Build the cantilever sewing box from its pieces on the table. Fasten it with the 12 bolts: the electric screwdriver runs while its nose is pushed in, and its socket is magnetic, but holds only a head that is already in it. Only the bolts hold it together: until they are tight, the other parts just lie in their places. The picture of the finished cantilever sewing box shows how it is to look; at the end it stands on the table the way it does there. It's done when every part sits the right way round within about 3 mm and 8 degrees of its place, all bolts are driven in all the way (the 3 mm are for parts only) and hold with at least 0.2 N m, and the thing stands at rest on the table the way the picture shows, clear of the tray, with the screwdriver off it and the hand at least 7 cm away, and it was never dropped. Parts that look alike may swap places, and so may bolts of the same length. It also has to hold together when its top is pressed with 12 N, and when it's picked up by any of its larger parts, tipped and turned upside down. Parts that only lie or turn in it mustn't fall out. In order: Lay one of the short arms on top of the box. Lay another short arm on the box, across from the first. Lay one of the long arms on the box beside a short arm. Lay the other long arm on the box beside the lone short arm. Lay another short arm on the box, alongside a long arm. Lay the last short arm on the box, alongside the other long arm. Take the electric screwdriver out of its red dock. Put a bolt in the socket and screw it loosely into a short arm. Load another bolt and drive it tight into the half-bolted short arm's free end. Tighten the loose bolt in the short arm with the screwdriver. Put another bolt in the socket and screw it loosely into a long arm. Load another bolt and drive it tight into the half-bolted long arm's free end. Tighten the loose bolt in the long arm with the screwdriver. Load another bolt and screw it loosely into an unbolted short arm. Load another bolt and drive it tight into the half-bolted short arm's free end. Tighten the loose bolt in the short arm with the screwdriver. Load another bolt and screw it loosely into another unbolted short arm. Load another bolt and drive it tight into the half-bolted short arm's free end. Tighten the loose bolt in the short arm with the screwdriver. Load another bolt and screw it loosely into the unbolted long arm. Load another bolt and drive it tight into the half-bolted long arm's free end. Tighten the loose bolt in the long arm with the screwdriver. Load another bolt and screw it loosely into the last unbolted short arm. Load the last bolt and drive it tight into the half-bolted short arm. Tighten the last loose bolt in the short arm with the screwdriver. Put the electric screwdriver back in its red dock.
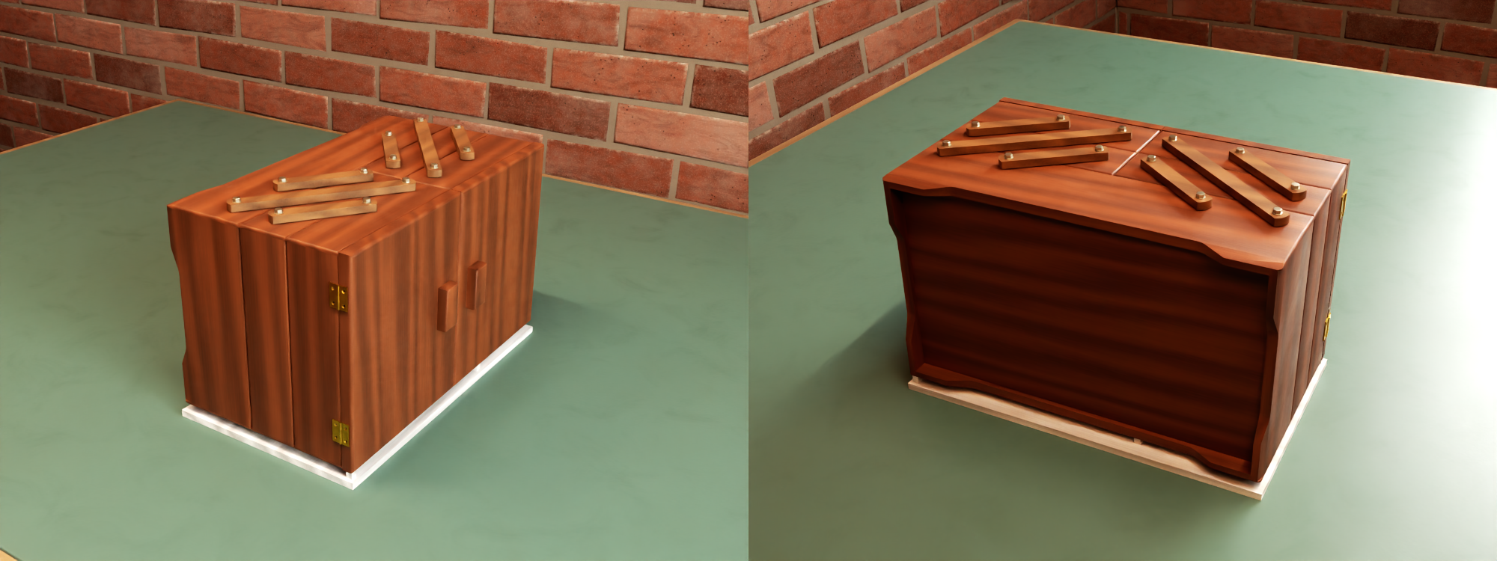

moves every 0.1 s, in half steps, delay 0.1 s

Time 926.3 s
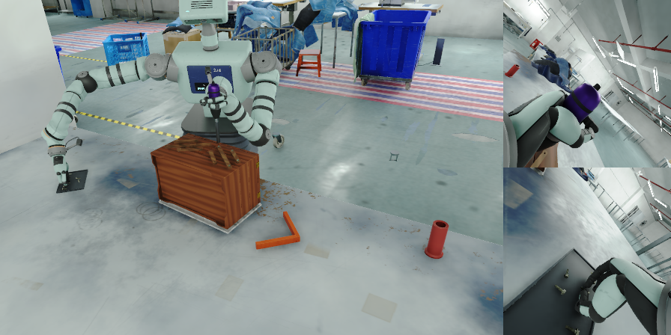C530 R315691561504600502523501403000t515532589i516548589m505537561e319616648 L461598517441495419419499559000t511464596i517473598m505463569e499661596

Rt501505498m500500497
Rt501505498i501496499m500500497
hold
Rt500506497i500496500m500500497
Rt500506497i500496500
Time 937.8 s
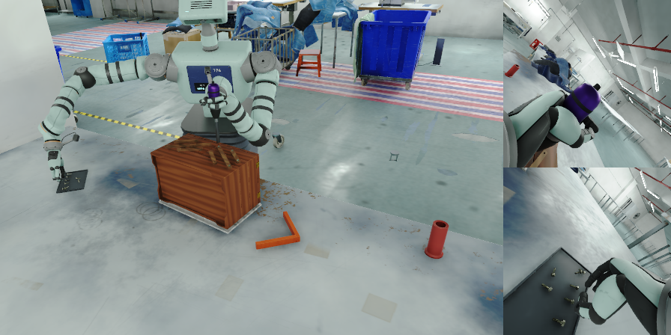C530 R311686561504600502511501401005t514527590i515553592m506537562e318611649 L460598517441495419419499559000t511463596i517473598m505463569e499661596

R502490504496532496500
R502488504496532496500
R504488504496530496500
R502490504496528496500
R502492504498526496500
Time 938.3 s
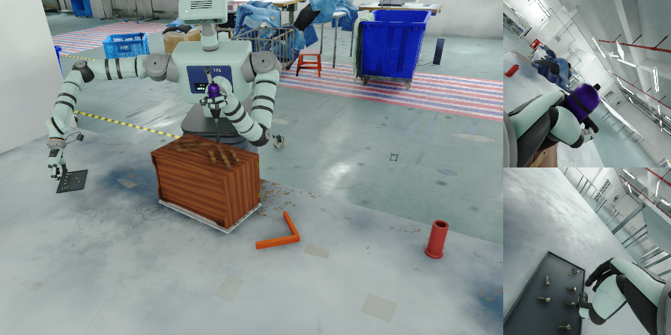C530 R311684562508600496482498402006t514527590i515553592m506537562e318605651 L460598517441495419419499559000t511463596i517473598m505463569e499661596

R502490504498526496500
R504492504496528496500
R506492506496530496500
R506492506496532496500
R506492508496534496500
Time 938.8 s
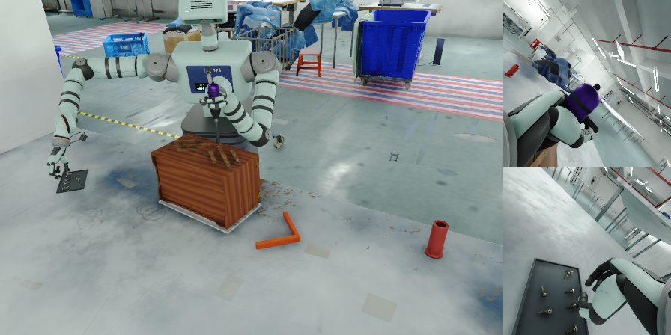C530 R312683562510599491456496410006t514527590i515553592m506537562e318604652 L460598517441495419419499559000t511463596i517473598m505463569e499661596

R506492508496536496500
R506494508496536494500
R506496508496536494500
R508496508496538496500
R508496508496538496500
